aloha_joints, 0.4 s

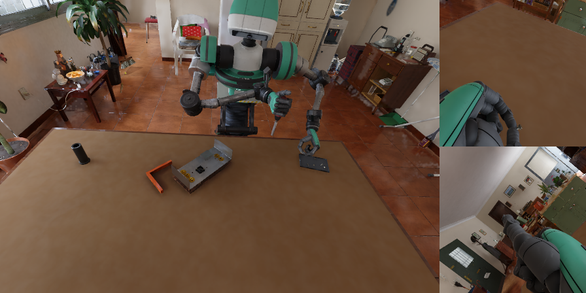R joints 67 15 -77 119 151 71 -17, 473 165 1129, 49 87 9, 86 -49 12, 0, tips 66 94 80, 21 36 69, 5 32 58, -11 29 54, -27 36 68. L joints -34 60 17 129 -145 33 -87, 443 287 837, 36 -65 -67, -81 -58 13, 0, tips 17 -39 106, 19 -52 108, 7 -43 71, -10 -41 63, -22 -40 57. Torso joints 229. Base. Camera 1157 -175 1515, -74 5 -68, 1 100 7
[-0.598, 1.056, 0.303, 2.252, -2.523, 0.574, -1.524, 0.00, 0.017, -0.039, 0.106, 0.019, -0.052, 0.108, 0.007, -0.043, 0.071, -0.010, -0.041, 0.063, -0.022, -0.040, 0.057, 1.162, 0.268, -1.352, 2.081, 2.630, 1.248, -0.305, 0.00, 0.066, 0.094, 0.080, 0.021, 0.036, 0.069, 0.005, 0.032, 0.058, -0.011, 0.029, 0.054, -0.027, 0.036, 0.068, 0.229, 0.000, 0.000, 0.000]

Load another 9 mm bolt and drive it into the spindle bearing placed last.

[-0.531, 0.985, 0.161, 2.234, -2.474, 0.285, -1.539, 0.00, 0.017, -0.040, 0.105, 0.019, -0.050, 0.107, 0.006, -0.043, 0.071, -0.010, -0.041, 0.063, -0.021, -0.040, 0.057, 1.166, 0.290, -1.350, 2.092, 2.642, 1.207, -0.302, 0.00, 0.064, 0.095, 0.080, 0.022, 0.037, 0.065, 0.005, 0.035, 0.057, -0.012, 0.031, 0.051, -0.028, 0.037, 0.065, 0.229, 0.000, 0.000, 0.000]
